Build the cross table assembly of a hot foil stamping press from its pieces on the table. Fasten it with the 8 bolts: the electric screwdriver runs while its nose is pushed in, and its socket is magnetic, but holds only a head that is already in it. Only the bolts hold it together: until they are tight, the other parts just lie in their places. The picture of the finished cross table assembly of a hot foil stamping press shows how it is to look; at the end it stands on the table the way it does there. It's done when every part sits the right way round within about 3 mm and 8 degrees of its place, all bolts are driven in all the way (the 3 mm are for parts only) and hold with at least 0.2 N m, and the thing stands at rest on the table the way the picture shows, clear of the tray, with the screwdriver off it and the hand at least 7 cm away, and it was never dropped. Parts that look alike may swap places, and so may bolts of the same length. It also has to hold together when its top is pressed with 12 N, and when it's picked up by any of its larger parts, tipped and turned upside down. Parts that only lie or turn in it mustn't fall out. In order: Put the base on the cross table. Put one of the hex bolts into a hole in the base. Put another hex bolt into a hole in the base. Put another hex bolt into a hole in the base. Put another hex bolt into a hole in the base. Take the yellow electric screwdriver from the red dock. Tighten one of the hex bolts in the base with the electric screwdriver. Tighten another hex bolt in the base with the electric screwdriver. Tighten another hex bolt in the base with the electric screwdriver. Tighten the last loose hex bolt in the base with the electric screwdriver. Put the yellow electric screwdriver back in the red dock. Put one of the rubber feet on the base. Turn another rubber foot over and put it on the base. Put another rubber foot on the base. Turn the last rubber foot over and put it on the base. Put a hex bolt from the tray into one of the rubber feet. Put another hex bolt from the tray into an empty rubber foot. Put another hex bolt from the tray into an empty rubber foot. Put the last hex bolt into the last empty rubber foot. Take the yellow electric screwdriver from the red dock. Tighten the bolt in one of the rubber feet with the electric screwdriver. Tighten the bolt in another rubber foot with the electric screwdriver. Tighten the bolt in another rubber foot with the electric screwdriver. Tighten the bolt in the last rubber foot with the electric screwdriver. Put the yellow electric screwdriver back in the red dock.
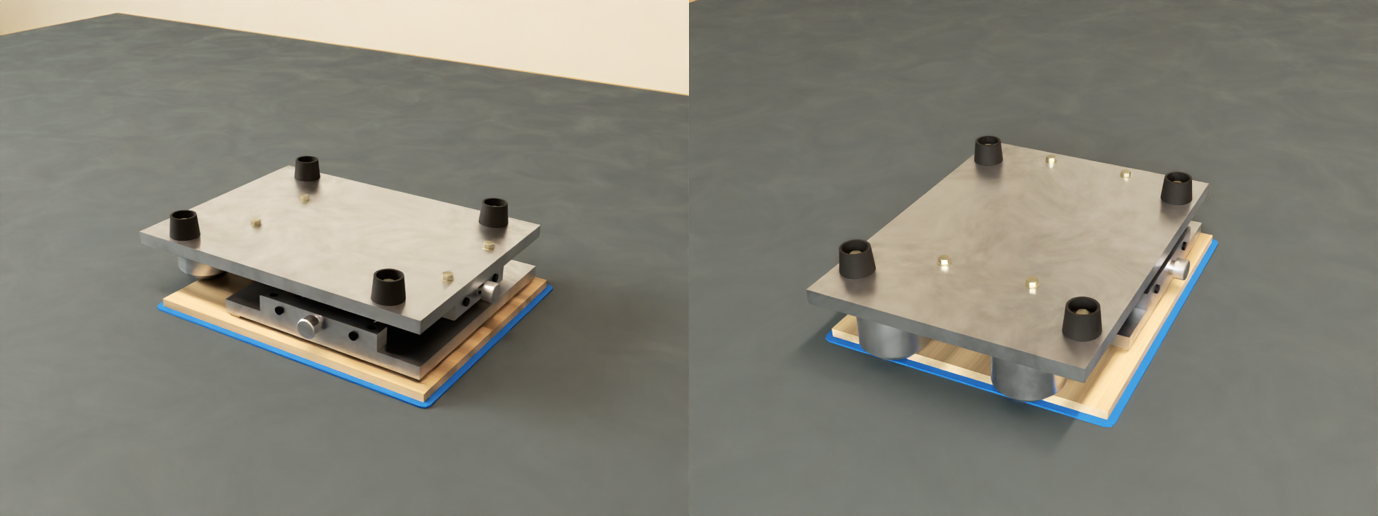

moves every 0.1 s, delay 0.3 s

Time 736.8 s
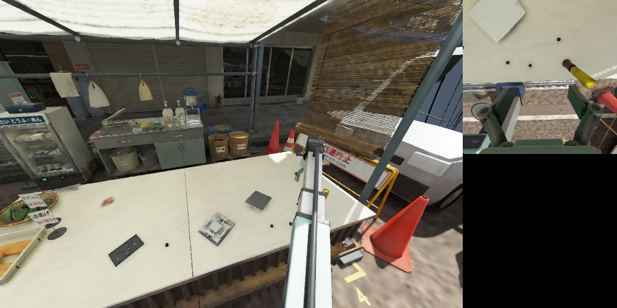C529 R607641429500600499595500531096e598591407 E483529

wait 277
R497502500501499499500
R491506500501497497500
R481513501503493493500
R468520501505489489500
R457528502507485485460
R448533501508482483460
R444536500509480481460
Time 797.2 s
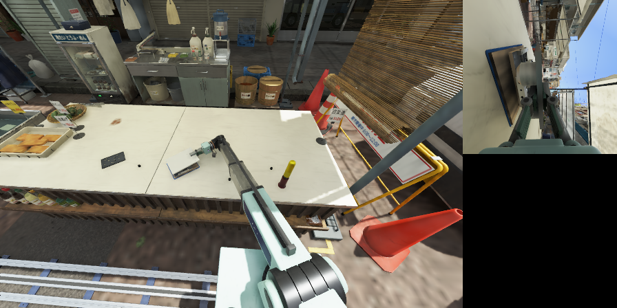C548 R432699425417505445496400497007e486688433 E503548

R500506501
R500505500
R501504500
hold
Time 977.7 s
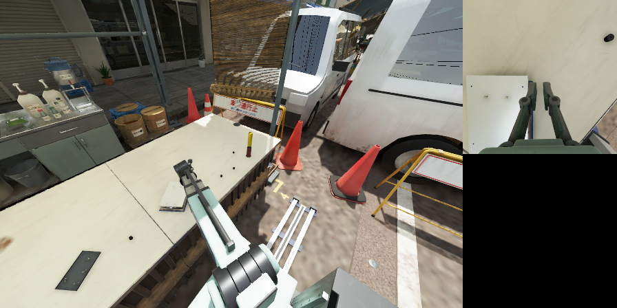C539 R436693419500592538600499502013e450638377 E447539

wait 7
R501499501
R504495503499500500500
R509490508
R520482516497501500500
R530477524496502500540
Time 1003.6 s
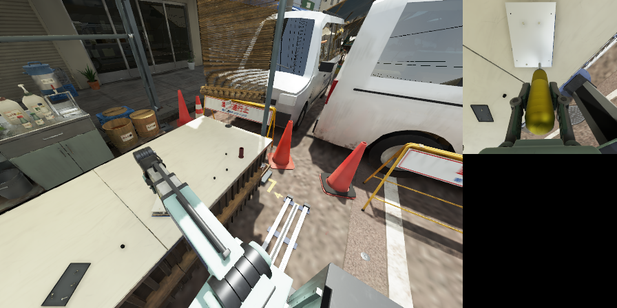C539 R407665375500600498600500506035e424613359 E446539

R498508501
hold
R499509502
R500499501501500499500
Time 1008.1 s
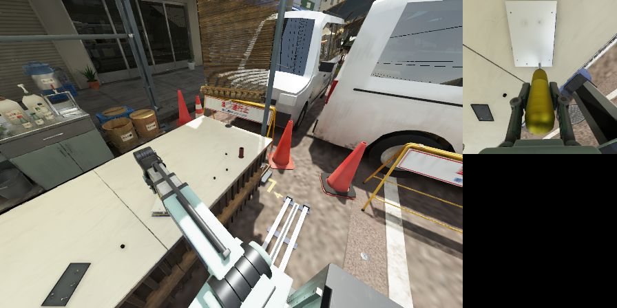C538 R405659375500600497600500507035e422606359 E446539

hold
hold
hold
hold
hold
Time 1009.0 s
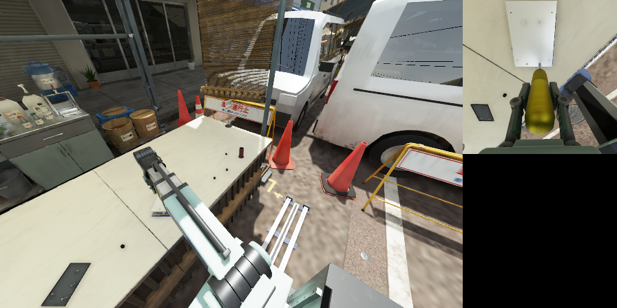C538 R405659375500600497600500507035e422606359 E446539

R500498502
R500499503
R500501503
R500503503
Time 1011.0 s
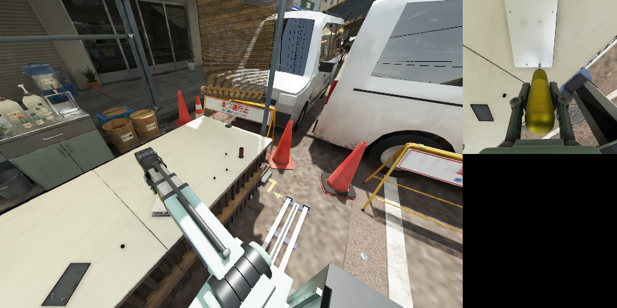C539 R407666376500600496600501507035e425614360 E446539

hold
R500505502
hold
R500505502
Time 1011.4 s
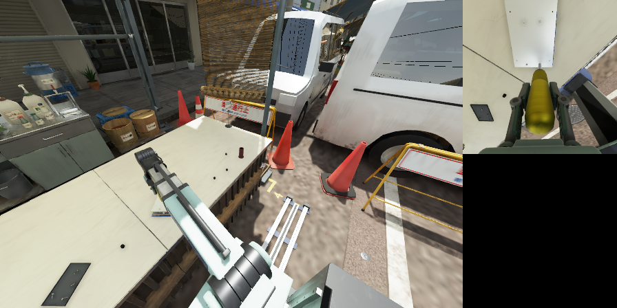C539 R407667376500600496600501507035e425614360 E446539

hold
hold
hold
R500505502
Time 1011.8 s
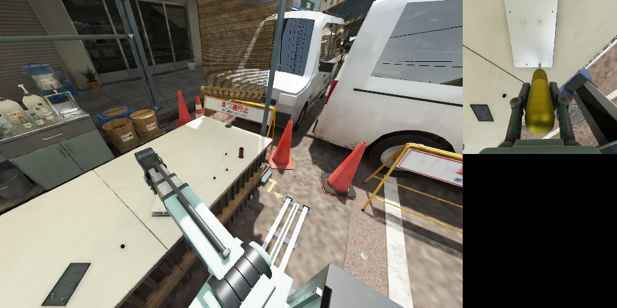C539 R407667376500600496600501507035e425614360 E446539

hold
hold
R500505503
hold
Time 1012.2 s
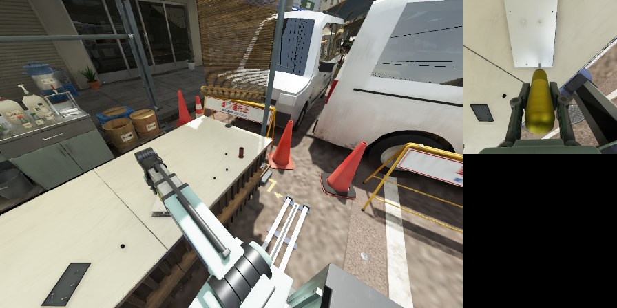C539 R407667376500600496600501507035e425614360 E446539

hold
R500505502
R500505502
hold
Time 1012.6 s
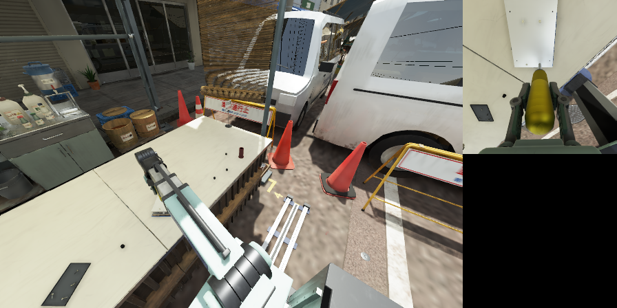C539 R407667376500600496600501507035e425614360 E446539

hold
R500505503
hold
hold
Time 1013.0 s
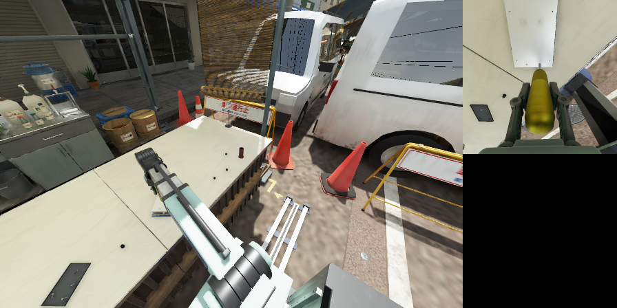C539 R407667376500600496600501507035e425614360 E446539

hold
R500505502
hold
hold
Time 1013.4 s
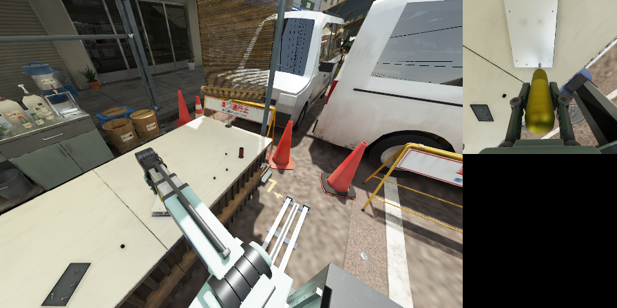C539 R407667376500600495600501507035e425614361 E446539

R500505502
hold
hold
hold
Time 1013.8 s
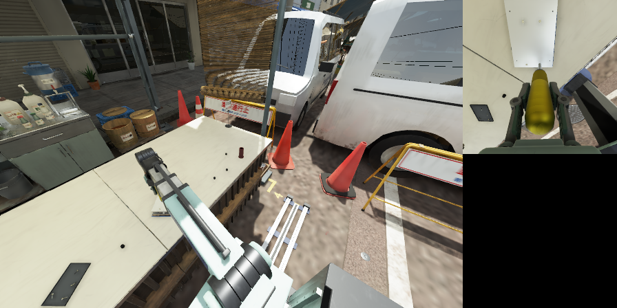C539 R407667376500600496600501507035e425614360 E446539

hold
hold
hold
hold
hold
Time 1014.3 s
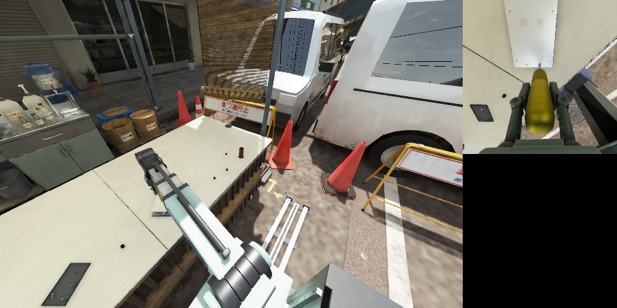C539 R407667376500600496600501507035e425614360 E446539

hold
hold
hold
hold
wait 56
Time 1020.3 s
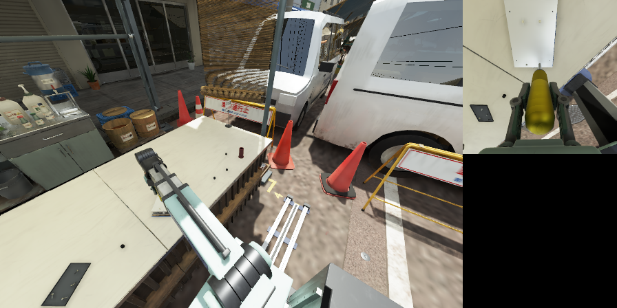C539 R407667376500600496600501507035e425614360 E446539

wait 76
R500502502
R500498501
R495490500504500499500
R488483499
R479481497505500499500
R471482494
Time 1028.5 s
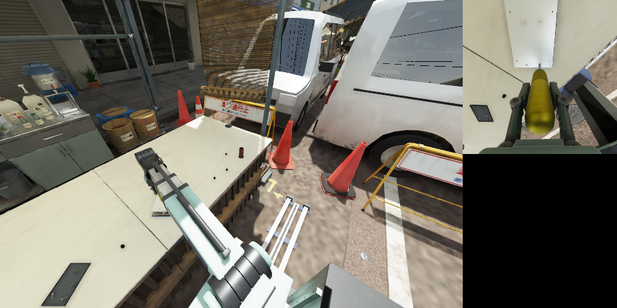C539 R407667376500600496600500507035e424614360 E446539

R471491492503500500500
R474498493
R482502495
R491503496
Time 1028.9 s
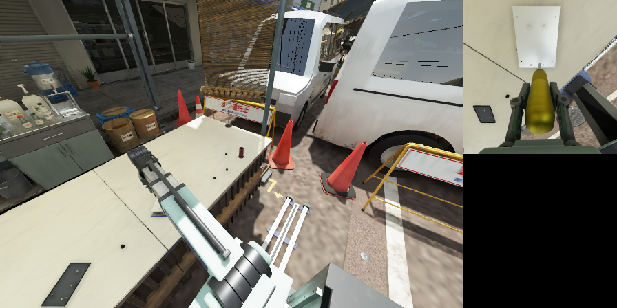C538 R398655374501600501600499507035e415603356 E446539

hold
R499501499
R500500500
hold
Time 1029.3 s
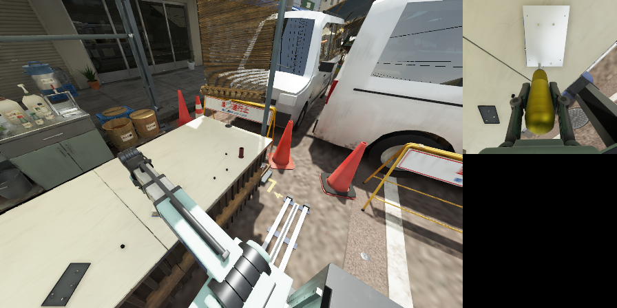C538 R393656373501600502600499507035e411604355 E446539

hold
hold
hold
hold
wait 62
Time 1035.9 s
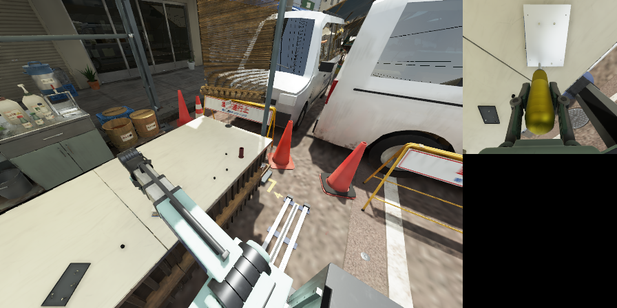C538 R393657373501600502600499507035e411604355 E446539

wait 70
R500500500
R499501500
R499503500
R499505501
R500506500
R500506500
R501506500
R500506500
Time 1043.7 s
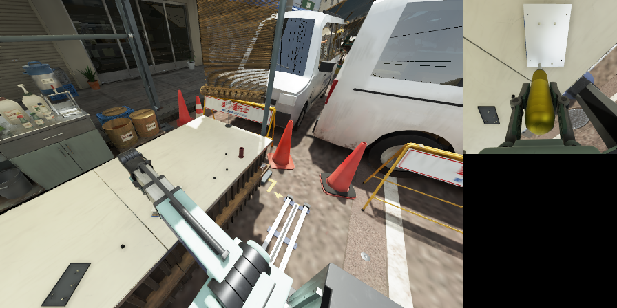C538 R392658373501600502600499507035e411606355 E446539

R500506500
R500506500
hold
hold
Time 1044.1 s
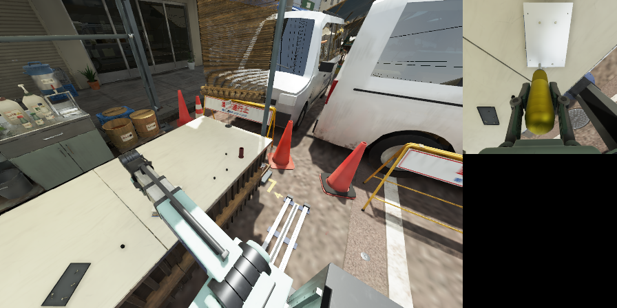C539 R395666373501600502600499507035e413613356 E446539

R500504500
hold
hold
R499504500
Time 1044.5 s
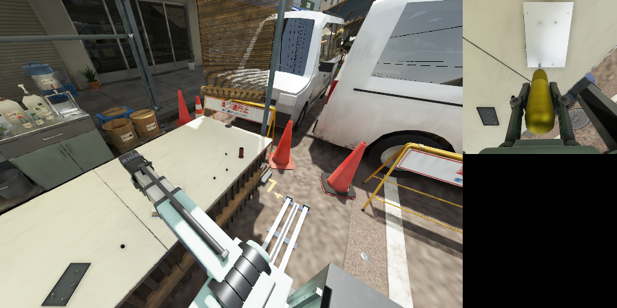C539 R395666373501600502600499507035e413613355 E446539

hold
hold
hold
R500505500
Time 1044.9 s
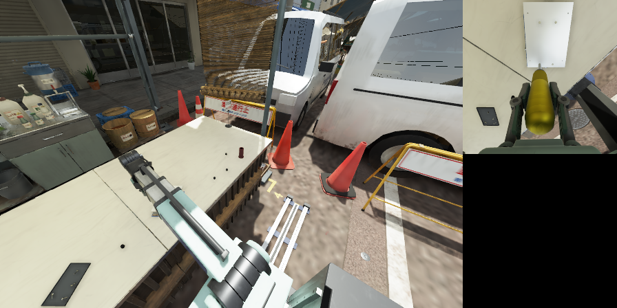C539 R394666373501600502600499507035e413613355 E446539

hold
hold
hold
hold
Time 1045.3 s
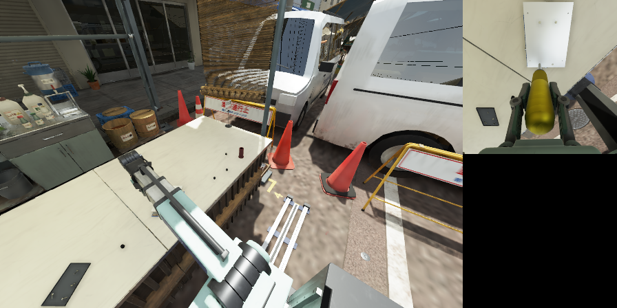C539 R394666373501600502600499507035e413614355 E446539

hold
hold
hold
R501505500
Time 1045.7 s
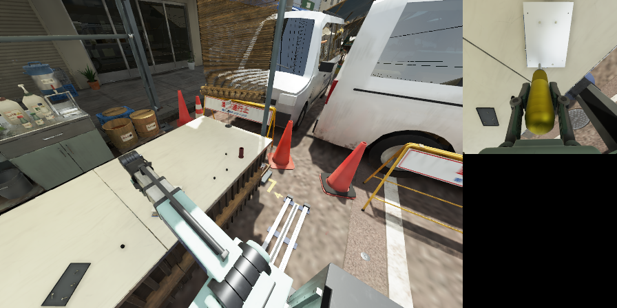C539 R394666373501600502600499507035e413614355 E446539

hold
hold
hold
hold
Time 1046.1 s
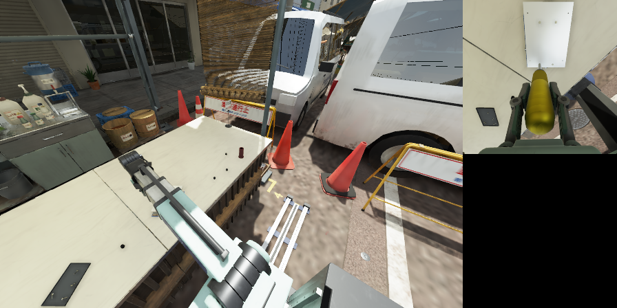C539 R394667373501600502600499507035e413614355 E446539

hold
hold
hold
hold
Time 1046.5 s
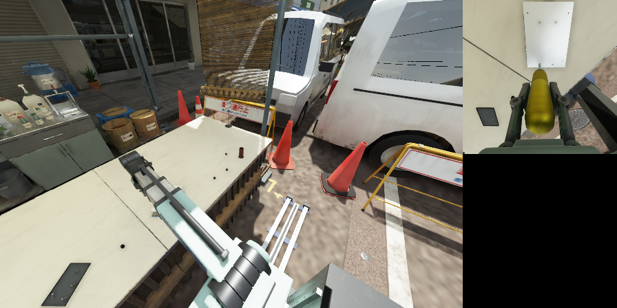C539 R395667373500600502600499507035e413614355 E446539

R500504500
hold
hold
R500504500
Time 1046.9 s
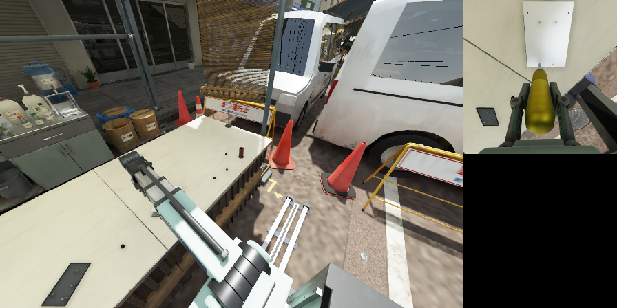C539 R395667373501600502600499507035e413614355 E446539

R500505500
hold
R499505500
hold
